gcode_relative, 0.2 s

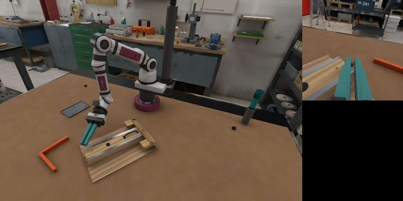R 477 -76 83, 94 19 -29, 20 -98 0, 6. Camera 785 337 599, -78 -30 -55, -39 92 4

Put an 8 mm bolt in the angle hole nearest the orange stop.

G91 G1 X3.0 Y0.0 Z-7.4 A-0.1 B-0.1 C0.0 S3.6
